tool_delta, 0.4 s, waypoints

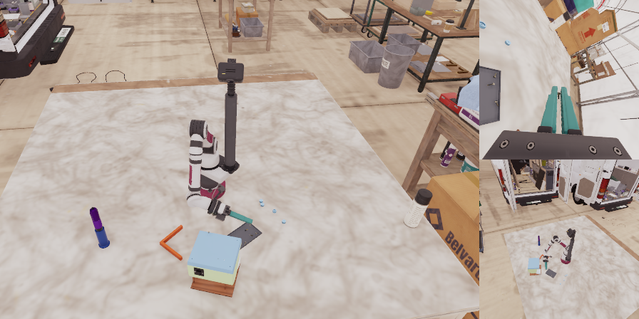R 75 1102 972, 93 33 -17, 18 -79 -58, 6. Camera 1292, 2 63 78, 100 -3 0

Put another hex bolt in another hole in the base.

R485531481469488539494
